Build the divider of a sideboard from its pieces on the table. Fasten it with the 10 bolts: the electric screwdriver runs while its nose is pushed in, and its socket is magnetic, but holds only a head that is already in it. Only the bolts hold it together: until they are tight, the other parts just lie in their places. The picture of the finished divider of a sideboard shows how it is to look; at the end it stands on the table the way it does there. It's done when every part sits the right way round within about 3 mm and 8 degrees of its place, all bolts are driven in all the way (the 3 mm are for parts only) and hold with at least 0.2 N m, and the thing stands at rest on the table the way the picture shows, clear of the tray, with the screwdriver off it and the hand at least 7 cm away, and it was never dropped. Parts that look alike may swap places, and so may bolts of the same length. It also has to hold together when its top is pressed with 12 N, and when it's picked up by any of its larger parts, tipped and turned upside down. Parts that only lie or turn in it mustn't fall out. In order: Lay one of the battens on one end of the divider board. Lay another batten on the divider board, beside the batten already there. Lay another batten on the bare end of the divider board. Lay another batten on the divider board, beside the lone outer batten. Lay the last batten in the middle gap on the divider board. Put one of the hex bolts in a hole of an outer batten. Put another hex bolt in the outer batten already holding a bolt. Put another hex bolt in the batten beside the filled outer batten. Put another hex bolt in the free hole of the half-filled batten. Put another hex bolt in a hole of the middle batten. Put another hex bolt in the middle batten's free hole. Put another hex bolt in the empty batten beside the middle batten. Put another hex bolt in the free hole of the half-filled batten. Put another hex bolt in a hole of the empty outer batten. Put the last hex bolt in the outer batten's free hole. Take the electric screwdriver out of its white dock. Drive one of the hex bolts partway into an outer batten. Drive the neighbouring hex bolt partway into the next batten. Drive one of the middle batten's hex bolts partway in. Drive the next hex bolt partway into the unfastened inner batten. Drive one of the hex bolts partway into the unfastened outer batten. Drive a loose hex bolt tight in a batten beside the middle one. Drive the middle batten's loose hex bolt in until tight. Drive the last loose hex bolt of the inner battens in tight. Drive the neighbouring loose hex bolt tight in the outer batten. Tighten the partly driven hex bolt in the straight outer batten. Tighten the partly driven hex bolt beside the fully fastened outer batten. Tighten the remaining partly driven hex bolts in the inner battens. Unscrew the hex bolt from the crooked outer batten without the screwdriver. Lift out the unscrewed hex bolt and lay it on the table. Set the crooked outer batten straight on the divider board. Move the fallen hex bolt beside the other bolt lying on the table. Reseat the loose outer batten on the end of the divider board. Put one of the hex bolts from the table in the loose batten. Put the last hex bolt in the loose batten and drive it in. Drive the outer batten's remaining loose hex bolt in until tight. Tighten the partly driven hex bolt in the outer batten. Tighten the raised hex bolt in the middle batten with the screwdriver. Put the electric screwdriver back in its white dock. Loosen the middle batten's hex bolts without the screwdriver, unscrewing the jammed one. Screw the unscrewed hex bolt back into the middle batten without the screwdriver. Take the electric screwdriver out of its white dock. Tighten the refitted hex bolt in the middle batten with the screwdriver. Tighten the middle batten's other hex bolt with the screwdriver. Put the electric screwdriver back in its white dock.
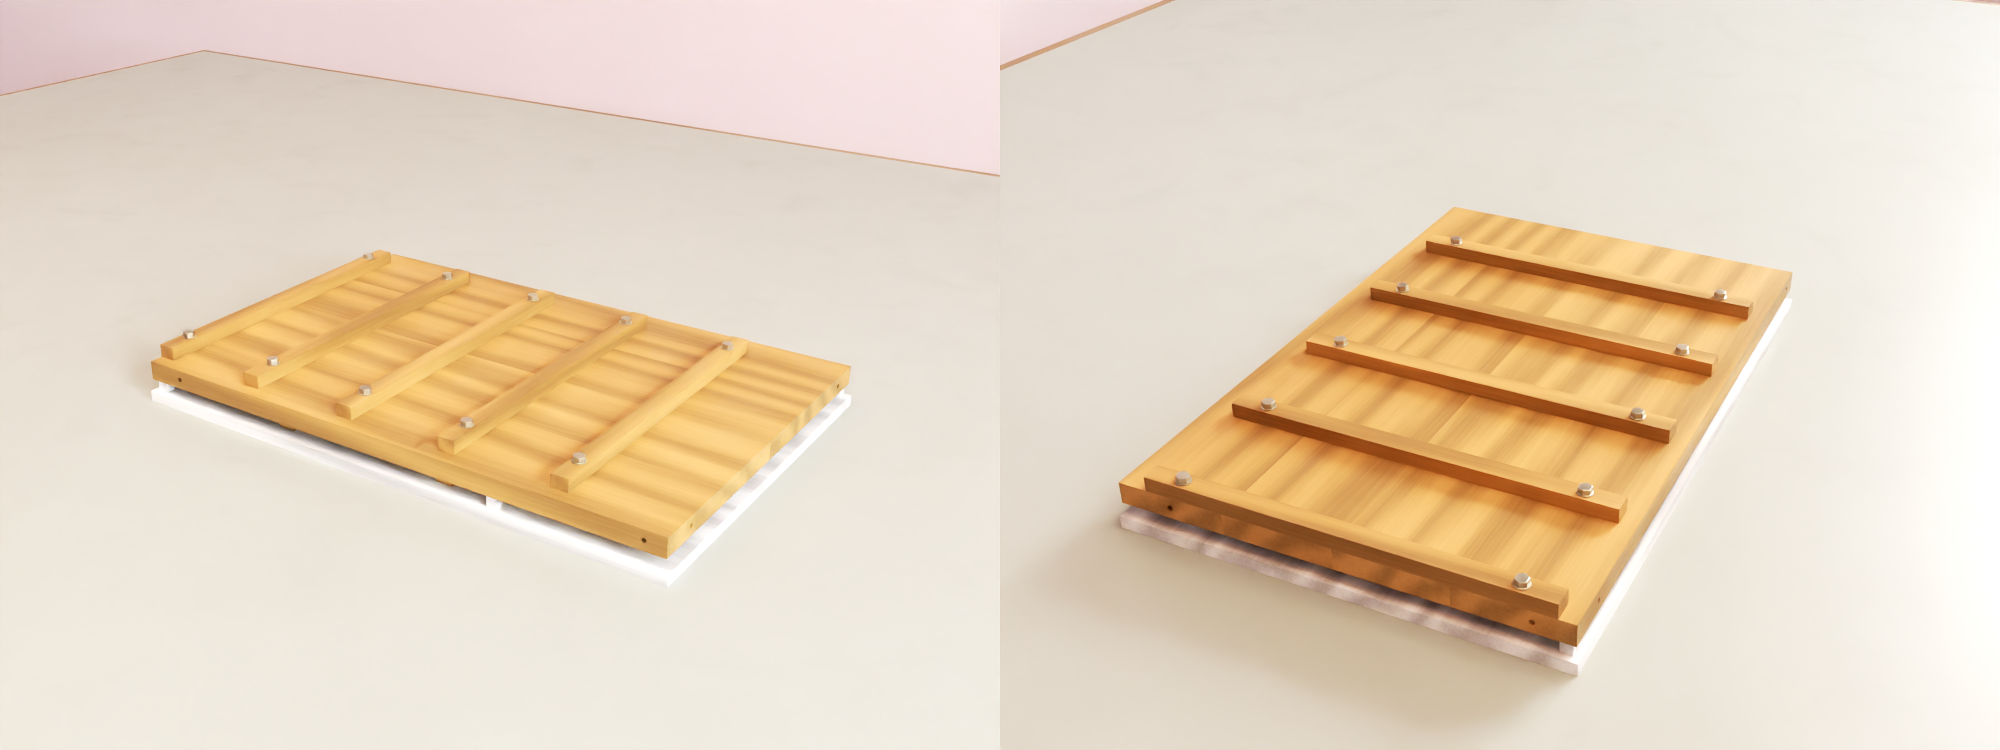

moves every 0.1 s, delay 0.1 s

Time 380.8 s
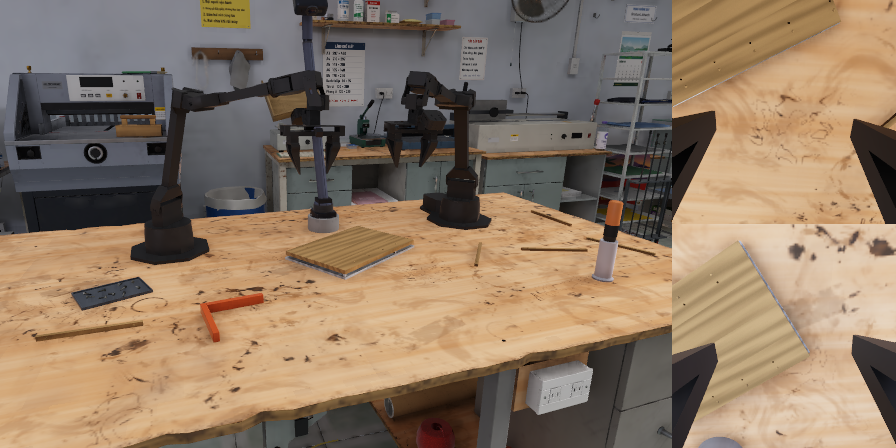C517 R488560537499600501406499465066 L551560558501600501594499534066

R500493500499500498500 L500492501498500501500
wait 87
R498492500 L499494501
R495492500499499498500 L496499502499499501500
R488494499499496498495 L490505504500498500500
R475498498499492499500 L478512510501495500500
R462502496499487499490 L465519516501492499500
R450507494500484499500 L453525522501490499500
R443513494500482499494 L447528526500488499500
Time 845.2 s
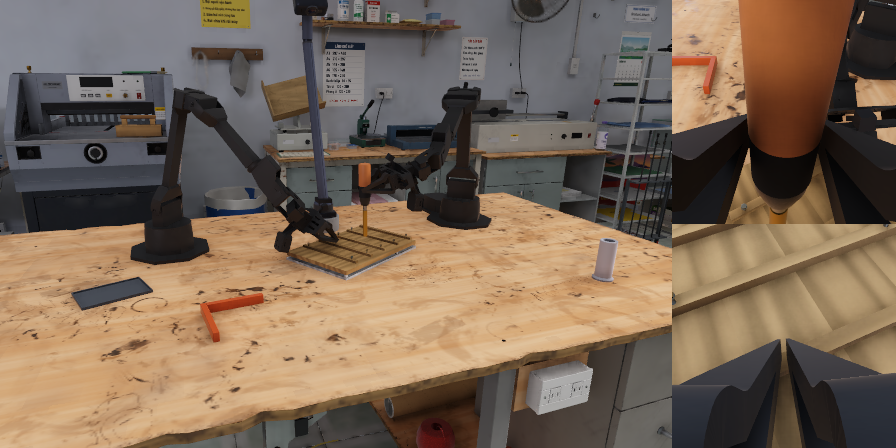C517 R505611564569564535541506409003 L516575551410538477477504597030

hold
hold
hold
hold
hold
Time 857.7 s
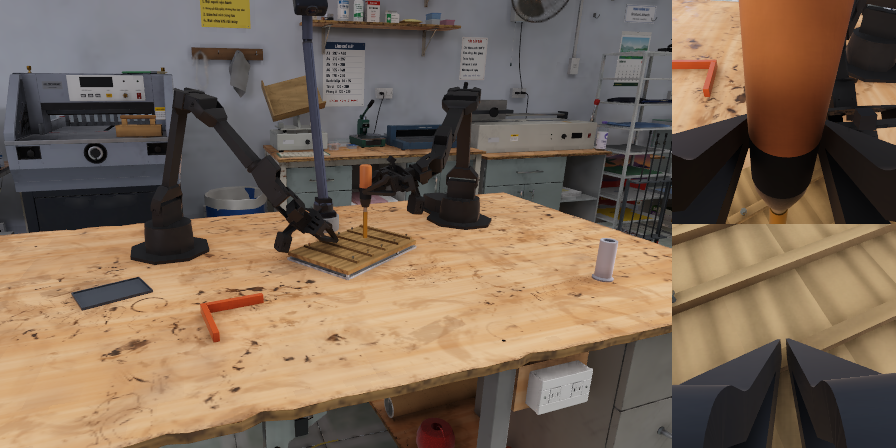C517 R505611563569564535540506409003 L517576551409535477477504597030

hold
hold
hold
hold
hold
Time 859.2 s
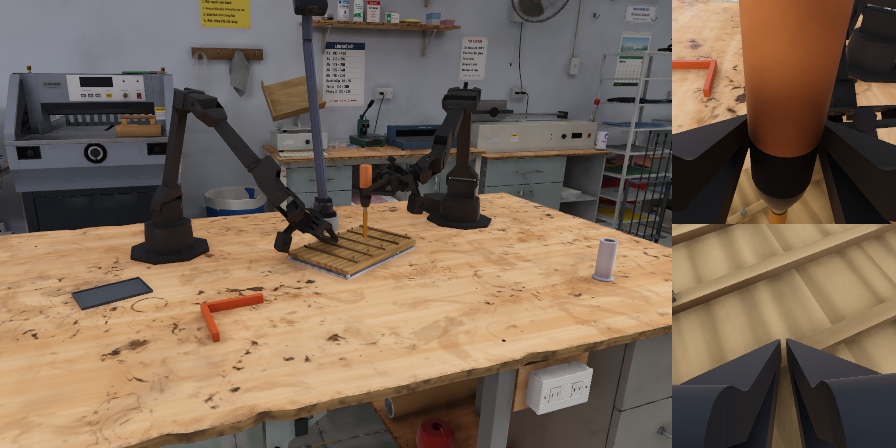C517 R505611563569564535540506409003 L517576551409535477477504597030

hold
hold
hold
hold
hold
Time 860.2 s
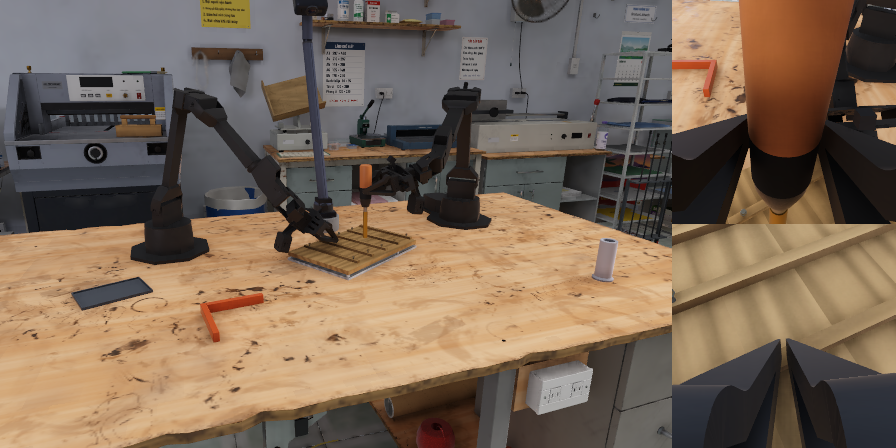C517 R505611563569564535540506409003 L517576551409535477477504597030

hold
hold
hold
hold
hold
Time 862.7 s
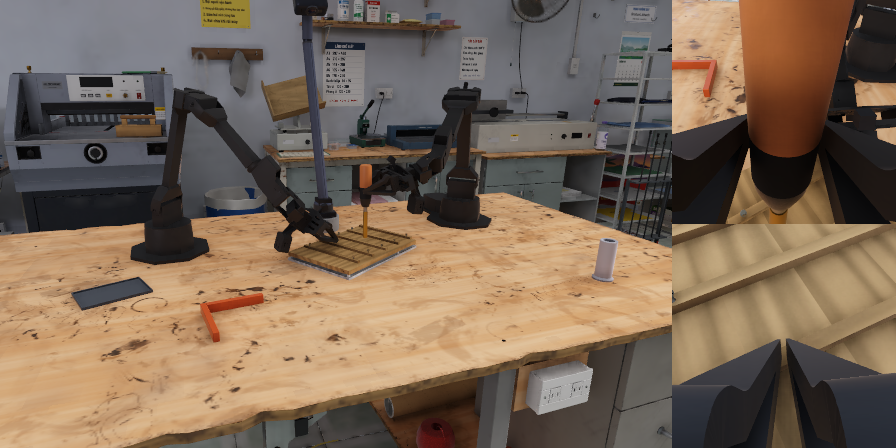C517 R505611563569564535540506409003 L517575551409535477477504597030

hold
hold
hold
hold
hold
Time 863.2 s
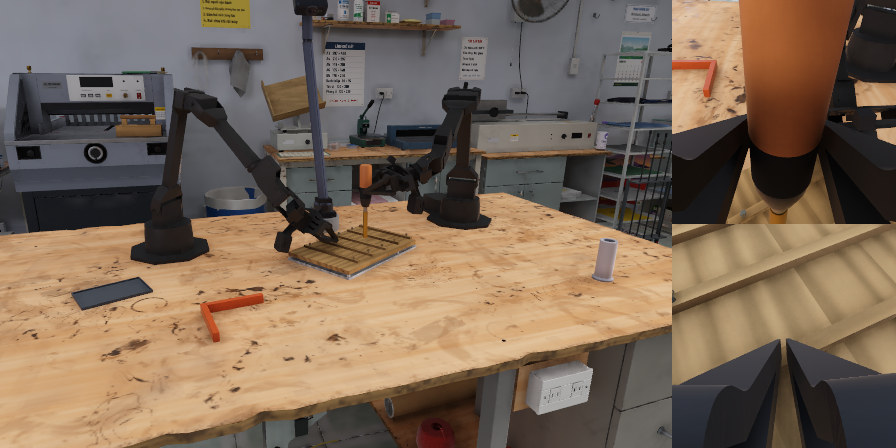C517 R505611563569564535540506409003 L517575551409535477477504597030

hold
hold
hold
hold
hold
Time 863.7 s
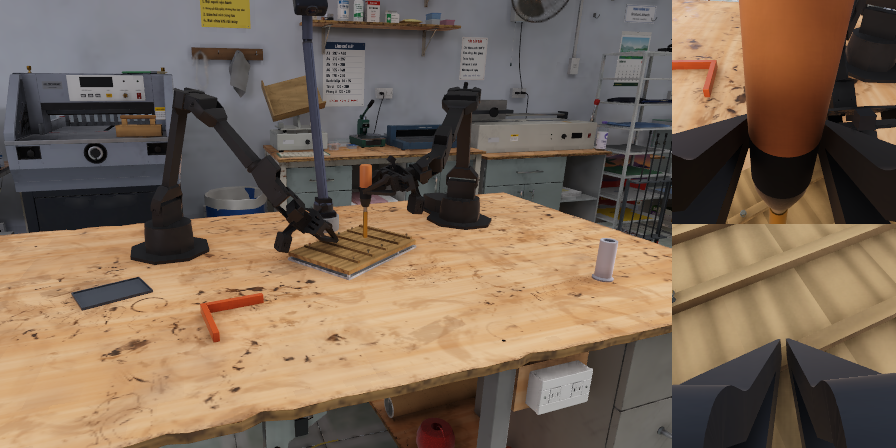C517 R505611563569564535540506409003 L517575551409535477477504597030

hold
hold
hold
hold
hold
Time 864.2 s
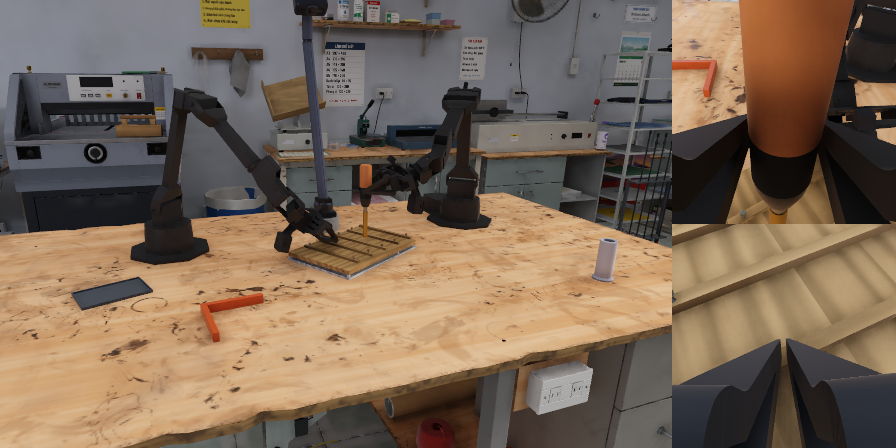C517 R505611563569564535540506409003 L517575552409535477477504597030

hold
hold
hold
hold
hold
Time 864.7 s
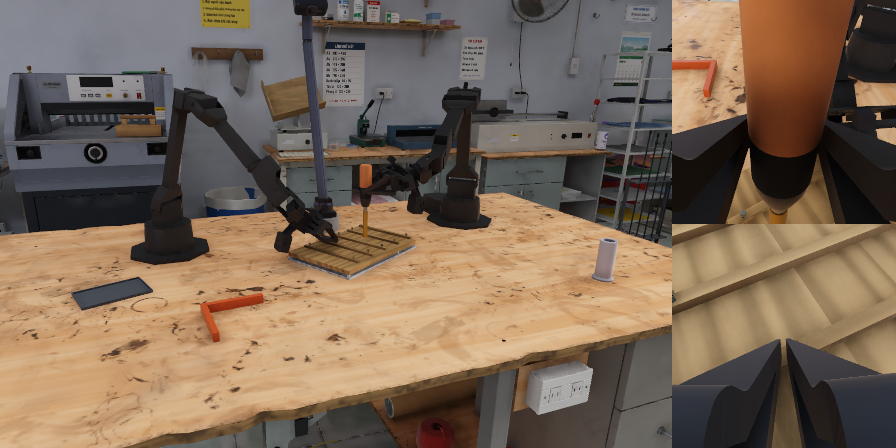C517 R505611563569564535540506409003 L517575552409535477477504597030

hold
hold
hold
hold
hold
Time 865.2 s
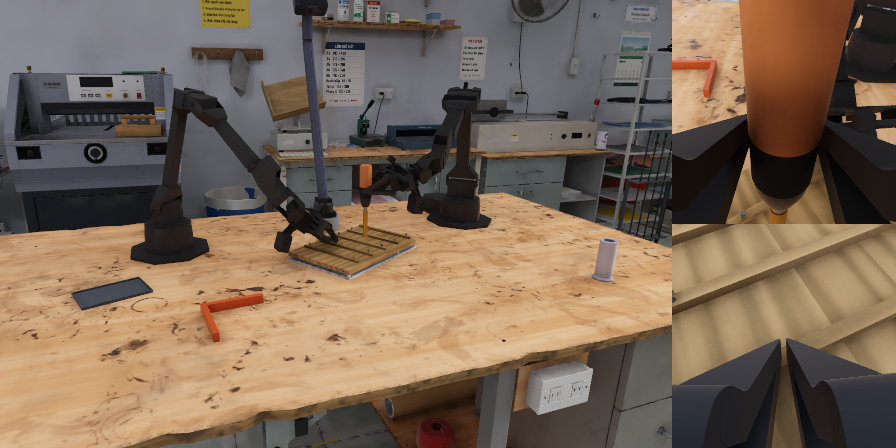C517 R505611563569564535540506409003 L517575552409535477477504597030

R499501500499500500500 L500478500
R503490499499500498500 L503478500
R506482499499500496500 L505477500
R507477498499499496500 L507476500
R508477498500499496500
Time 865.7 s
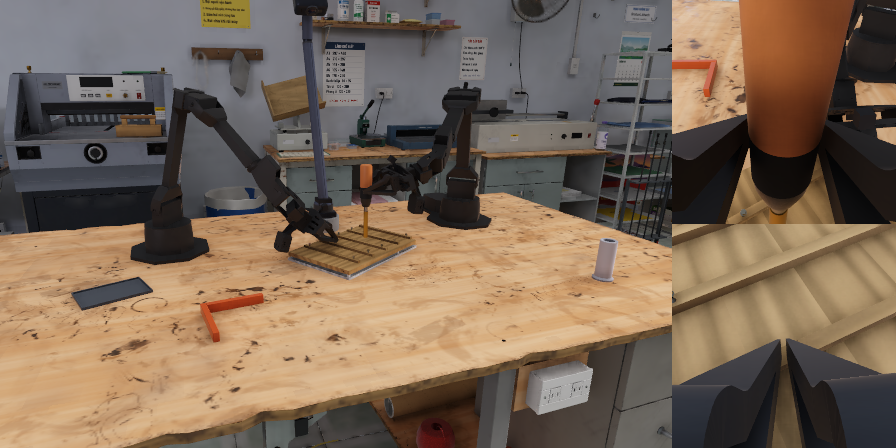C517 R505611564569564535540507409003 L518575551409535477477504597030

R510479498500498497500 L504477501
R509486497
R508494497499499498500 L501479502
R506501497499500498500
R504504497
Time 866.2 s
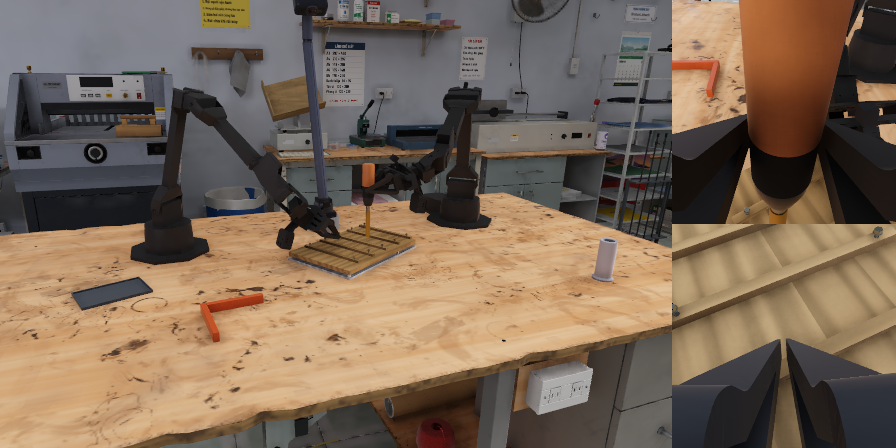C517 R507609564568564536542507409003 L518575551409535477477504597030

R504502497
R504500497
R502500497
R501502498500501500500
R499504498499501501500
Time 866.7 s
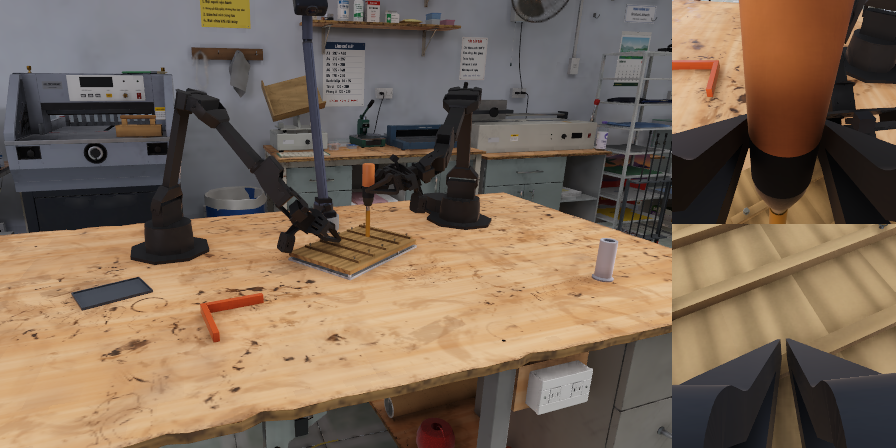C517 R507611563569563536542506409003 L518575551409535477477504597030

R498506498499501502500
R497508498
R497508499499500502500
hold
hold
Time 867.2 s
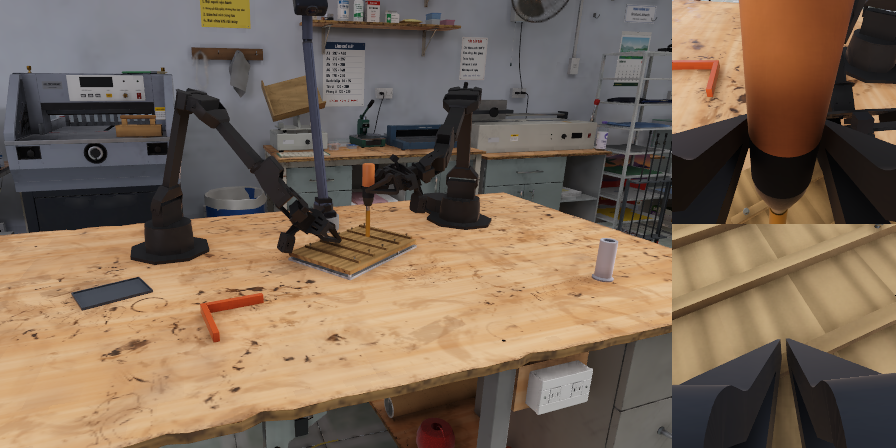C517 R507611563569563536541507409003 L518575551409535477477504597030

hold
hold
L501479501
hold
hold
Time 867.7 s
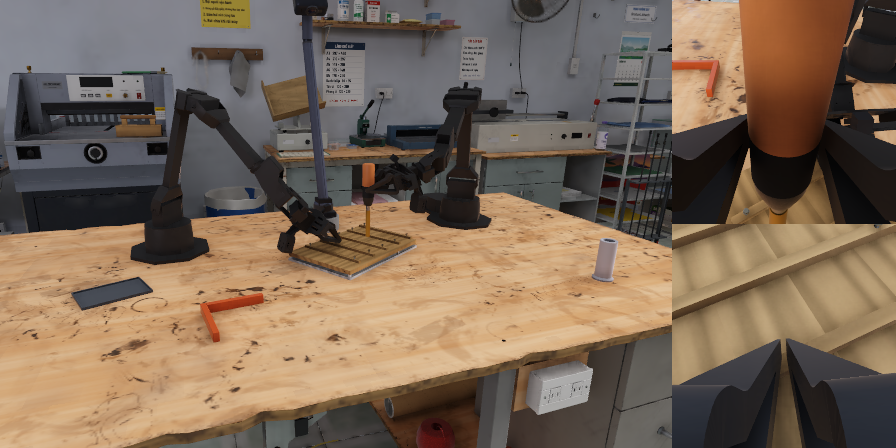C517 R507611563569563536541507409003 L518575551409535477477504597030

hold
hold
hold
hold
hold
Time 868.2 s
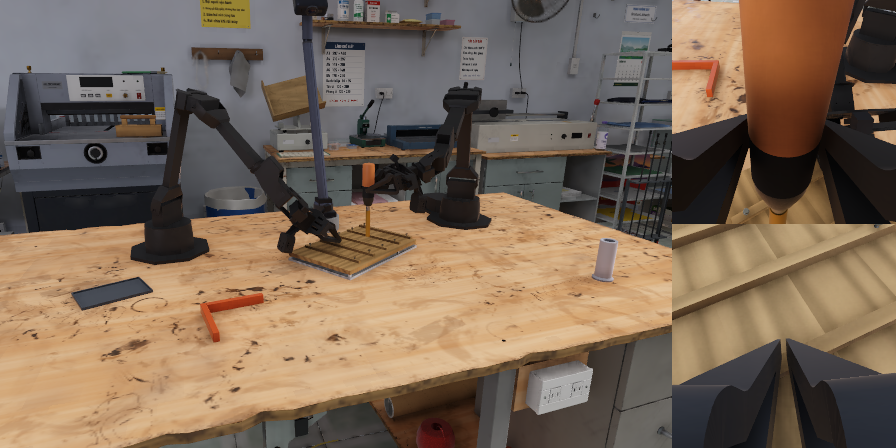C517 R507611563569563536541507409003 L518575551409535477477504597030

hold
hold
hold
hold
hold
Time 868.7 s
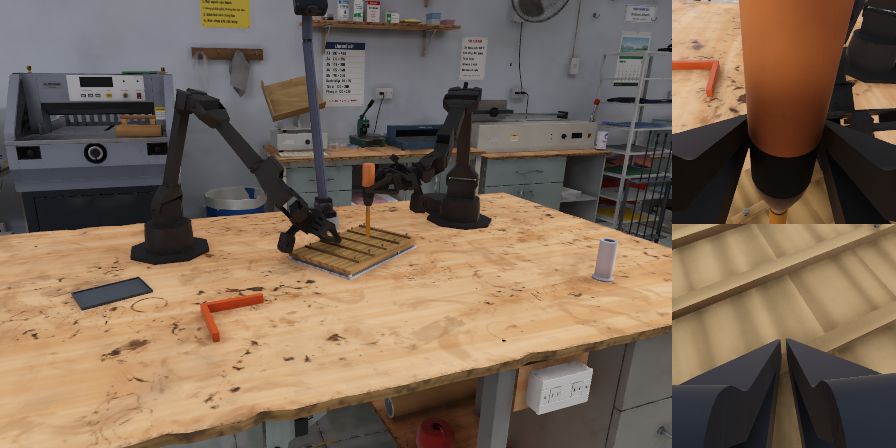C517 R507611563569563536541507409003 L518575551409535477477504597030

hold
hold
hold
hold
hold
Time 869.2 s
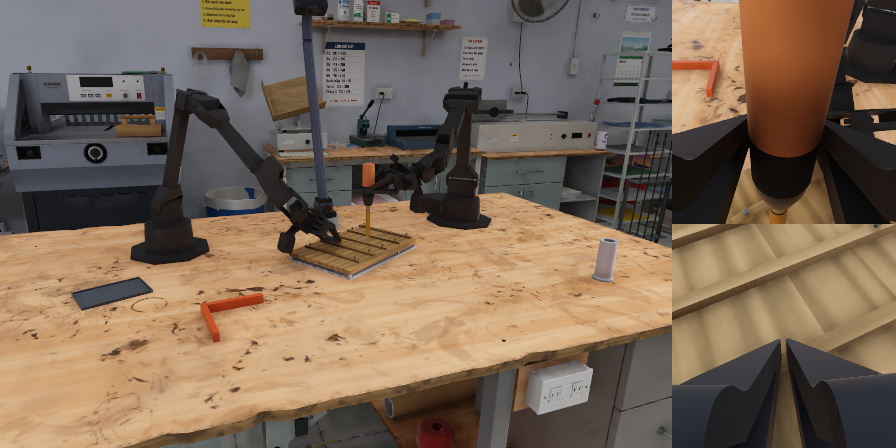C517 R507611563569563536541507409003 L518575551409535477477504597030

hold
hold
hold
hold
hold
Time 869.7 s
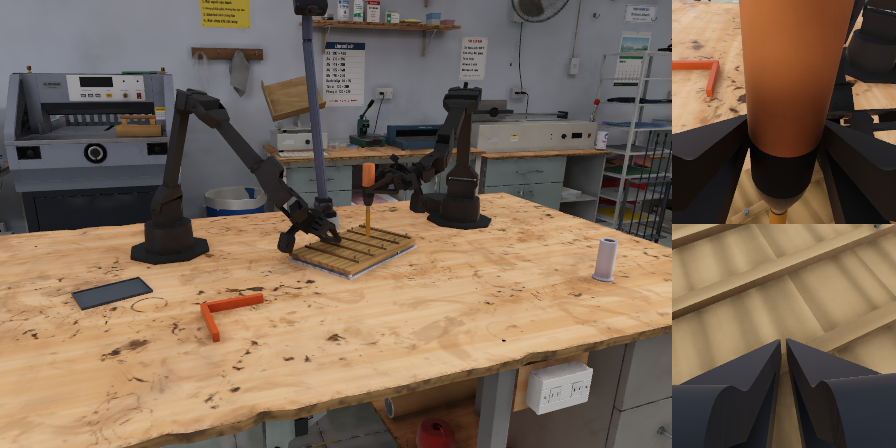C517 R507611563569563536541507409003 L518575551409535477477504597030

hold
hold
hold
hold
hold
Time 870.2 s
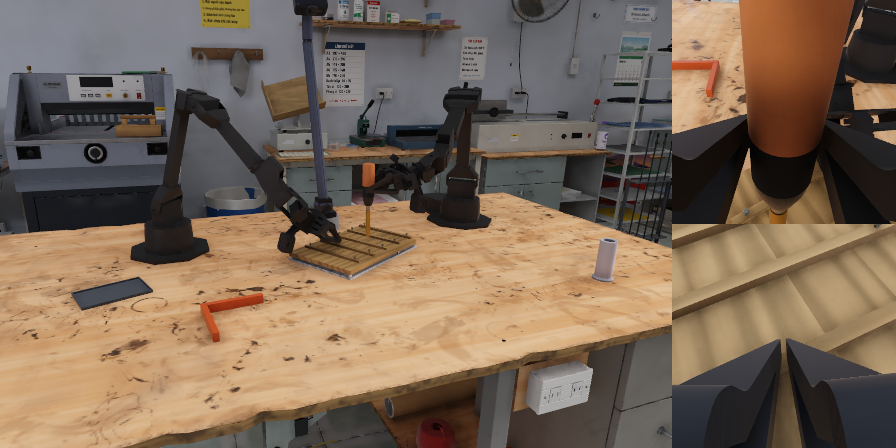C517 R507611563569563536541507409003 L518575551409535477477504597030

hold
hold
hold
hold
hold
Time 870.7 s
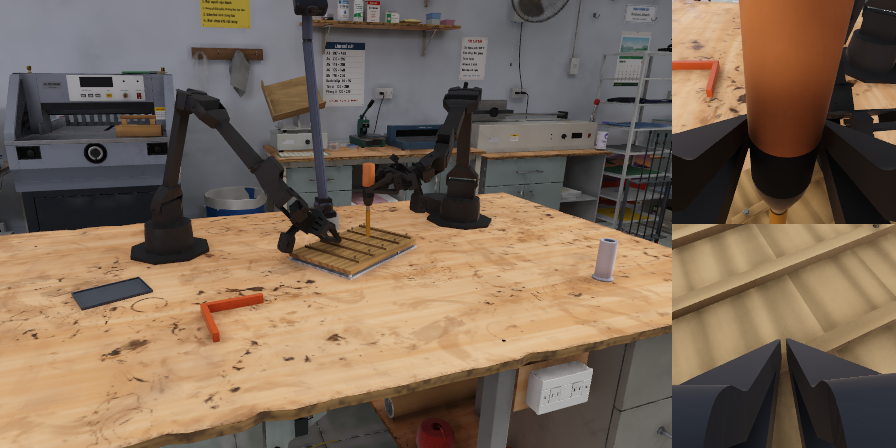C517 R507611563569563536541506409003 L519575551409535477477504597030

hold
hold
hold
hold
hold
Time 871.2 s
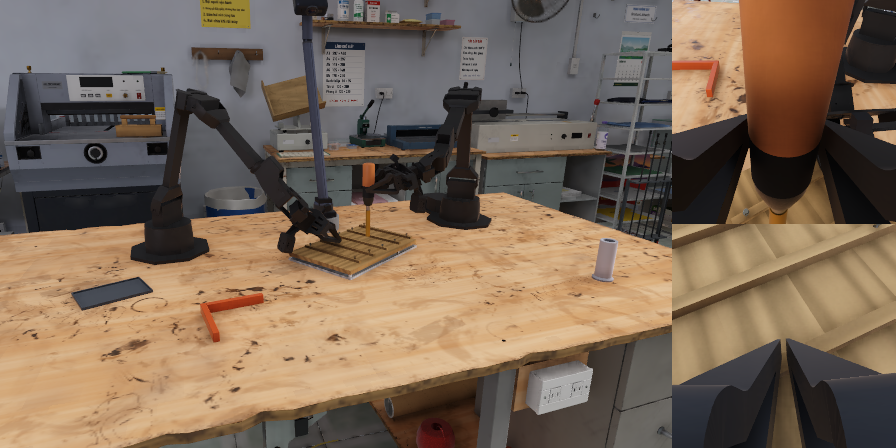C517 R507611563569563536541506409003 L519575551409535477477504597030

hold
hold
hold
hold
hold
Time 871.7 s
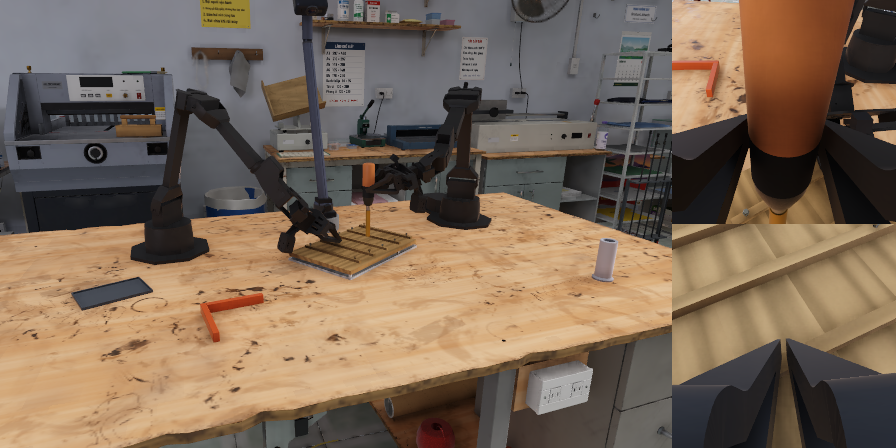C517 R507611563569563536541506409003 L519575551409535477477504597030

hold
hold
hold
hold
hold
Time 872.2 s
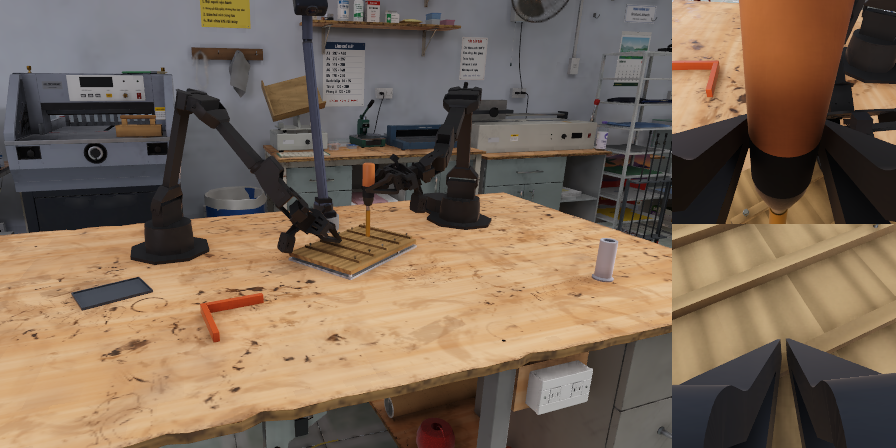C517 R507611563569563536541506409003 L519575551409535477477504597030

hold
hold
hold
hold
hold
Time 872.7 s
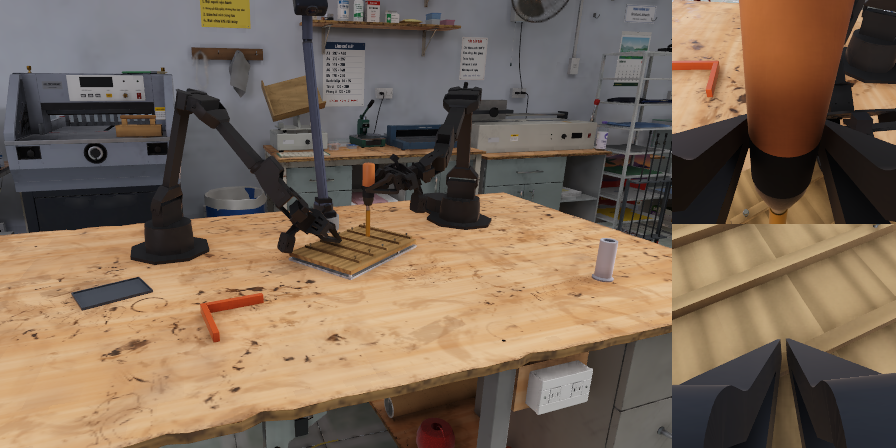C517 R507611563569563536541506409003 L519575551409535477477504597030

L501488500497500503500
L501498499499500502500
L503506500
L504512501500500502500
L503511500500502502500
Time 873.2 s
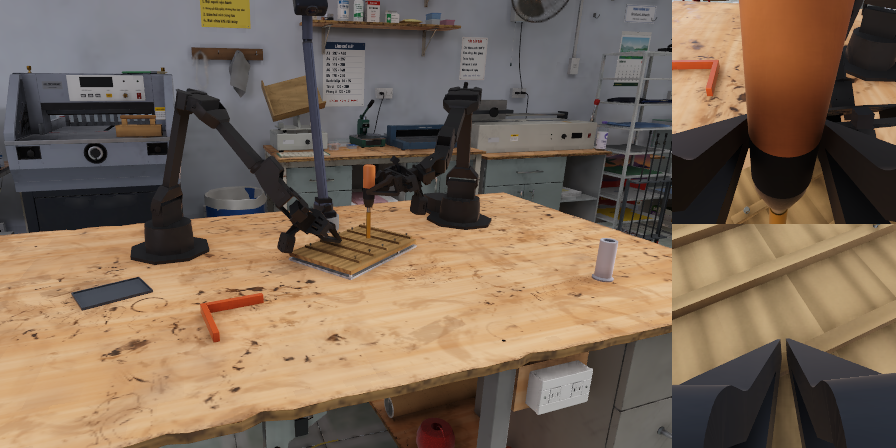C517 R507611563569563536541506409003 L519578552409534477478505597030

L502505499499504502500
L501500498499505502500
L500496498498505502500
L499492497
hold
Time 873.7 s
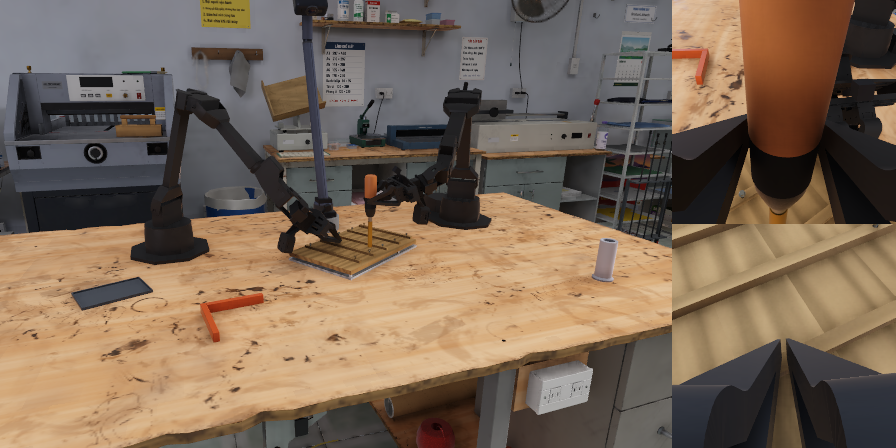C517 R507611563569563536541506409003 L520582552408535483483503598030

hold
L498489497498501502500
hold
hold
L499489496
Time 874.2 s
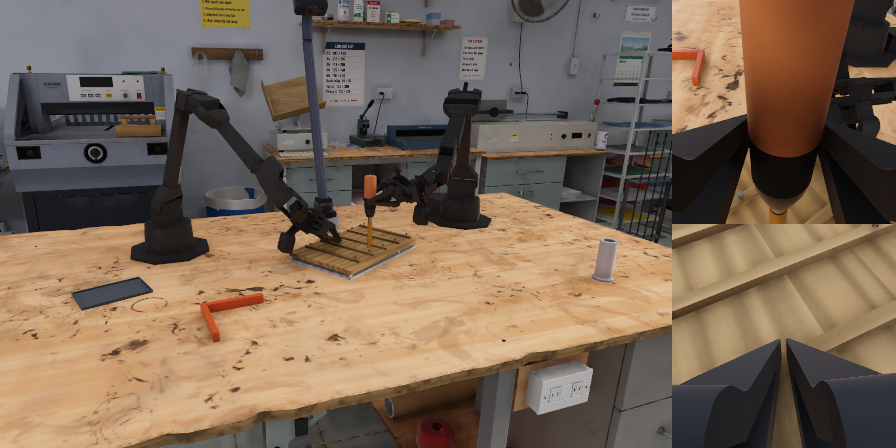C517 R507611563569563536541506409003 L520582552408535484484504599030

hold
hold
hold
hold
hold
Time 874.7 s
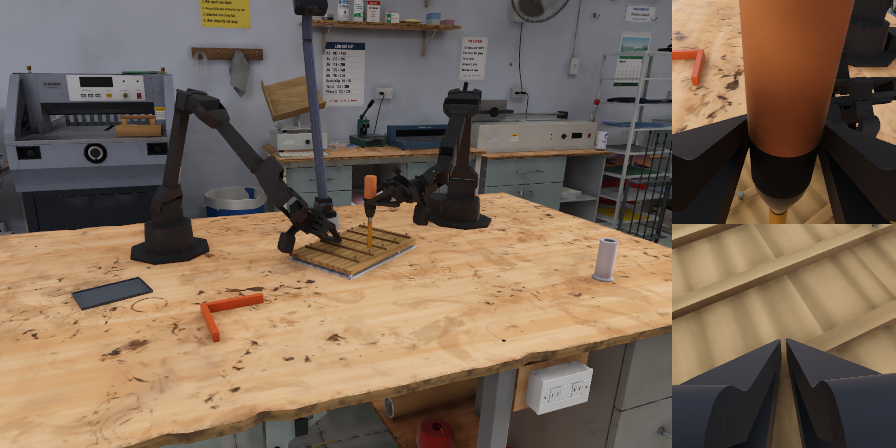C517 R507611563569563536541506409003 L520582552408535484484504599030

hold
hold
hold
hold
hold
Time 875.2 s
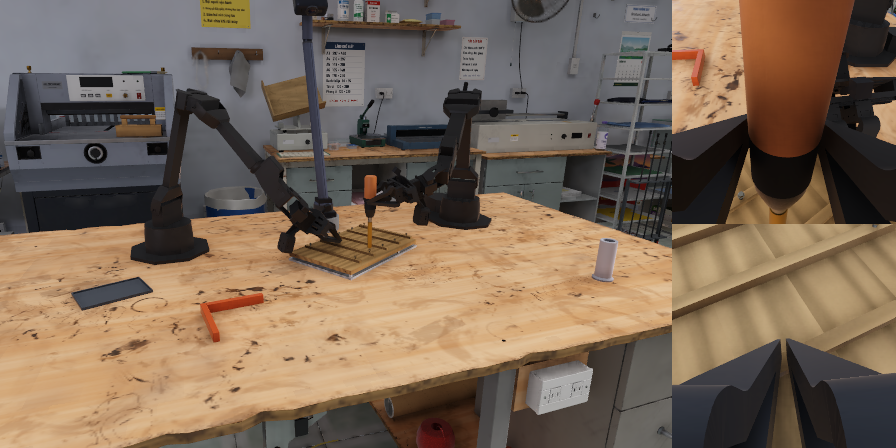C517 R507611563569563536541506409003 L520582552408535484484504599030

hold
L499490497498501502500
L499492497498502502500
L499495497498503502500
L499496497498504502500
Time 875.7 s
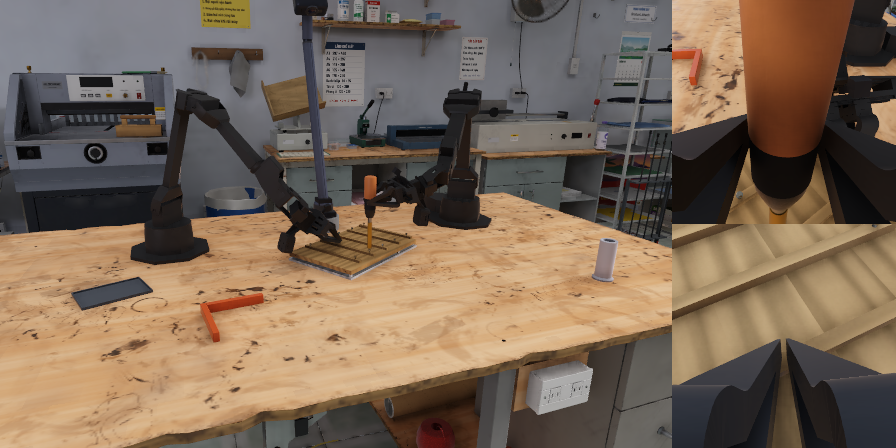C517 R507611563569563536541506409003 L520583553407535485486503599030

L499495497498504502500
L499496498498503501500
L499501499500502500500
L500506500501501499500
L501509500501500498500
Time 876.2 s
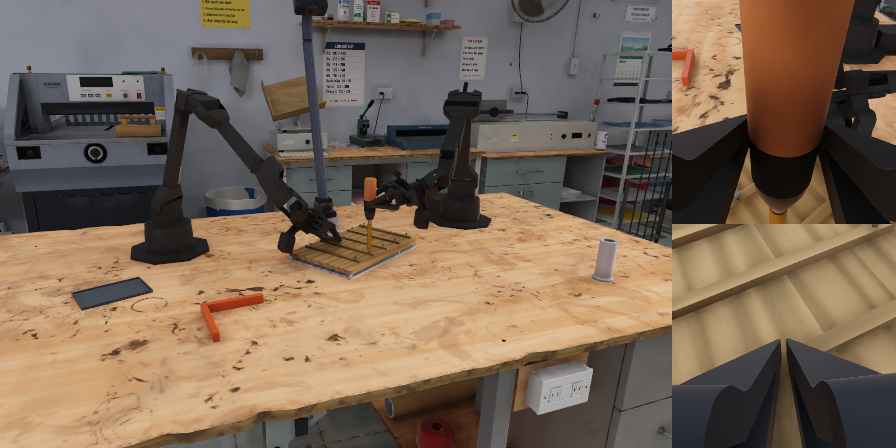C517 R507611563569563536541506409003 L520584553407534489489503599030

L501510501501500497500
hold
hold
hold
hold
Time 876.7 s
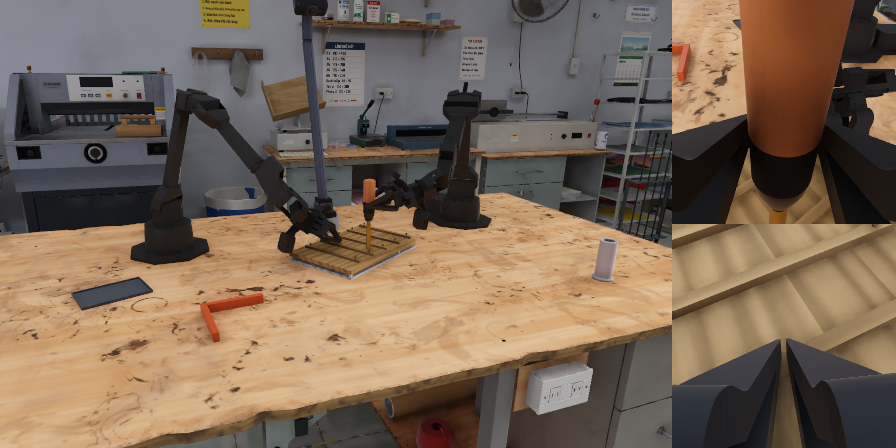C517 R507611563569563536541506409003 L519585553407535490489501599030

hold
hold
L502505499
L500491500497500501500
L499479501495499503500
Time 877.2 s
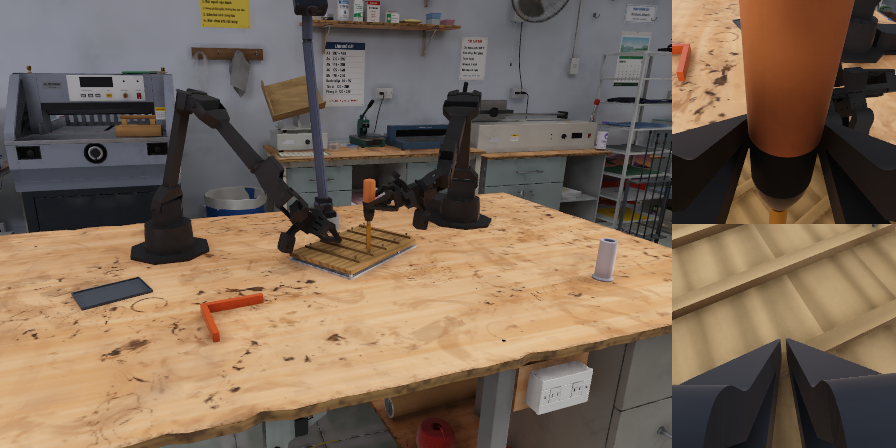C517 R507611563569563536541506409003 L519585553407535489489500599030

L498474502494498503500
L498473502493498502500
L498466500494496502500
L497459498494495503500
L499457497495493503500
